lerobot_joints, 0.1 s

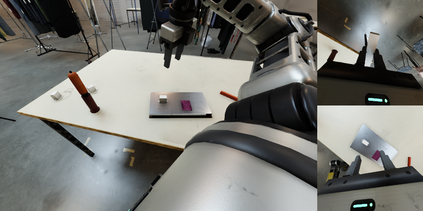R joints 123 80 -91 122 -82 109 36, 349 -362 265, 21 -12 -97, 7 -99 14, 55. L joints 119 56 -92 108 -81 100 29, 433 257 278, 24 7 -97, 37 91 15, 22. Torso joints 316. Base. Head -43 46. Camera 99 -55 430, 51 -48 -72, -69 -73 0
{"right_j1.pos": 123.0, "right_j2.pos": 80.4, "right_j3.pos": -91.3, "right_j4.pos": 121.5, "right_j5.pos": -82.0, "right_j6.pos": 108.8, "right_j7.pos": 35.5, "right_grip.pos": 50, "left_j1.pos": 118.9, "left_j2.pos": 56.3, "left_j3.pos": -92.1, "left_j4.pos": 108.2, "left_j5.pos": -80.8, "left_j6.pos": 100.1, "left_j7.pos": 28.8, "left_grip.pos": 20, "t1.pos": 315.7, "forward.pos": 0.0, "left.pos": 0.0, "turn_left.pos": 0.0, "pan.pos": -43.3, "tilt.pos": 46.1}

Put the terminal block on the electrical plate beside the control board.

{"right_j1.pos": 123.1, "right_j2.pos": 81.0, "right_j3.pos": -91.1, "right_j4.pos": 121.7, "right_j5.pos": -82.0, "right_j6.pos": 109.2, "right_j7.pos": 35.4, "right_grip.pos": 50, "left_j1.pos": 118.6, "left_j2.pos": 55.7, "left_j3.pos": -92.0, "left_j4.pos": 107.8, "left_j5.pos": -80.7, "left_j6.pos": 99.8, "left_j7.pos": 28.1, "left_grip.pos": 0, "t1.pos": 315.8, "forward.pos": 0.0, "left.pos": 0.0, "turn_left.pos": -7.3, "pan.pos": -43.2, "tilt.pos": 46.0}
